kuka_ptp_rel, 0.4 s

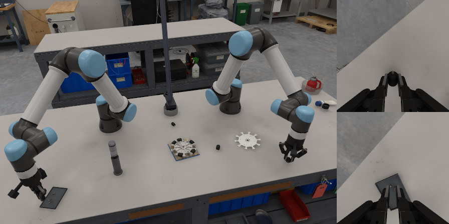R joints -41 26 99 126 90 4, 607 -718 75, 0 0 -100, -71 -71 -1, 13. L joints -22 23 110 133 90 -59, 623 499 45, 0 -1 -100, -61 -79 1, 20. Camera 1388 -263 958, -82 14 -56, 20 98 -4

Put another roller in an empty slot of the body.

L: PTP_REL {A1 4.97, A2 -6.46, A3 4.02, A4 -4.82, A5 -2.45, A6 9.48}
L: GRIP(0.3)
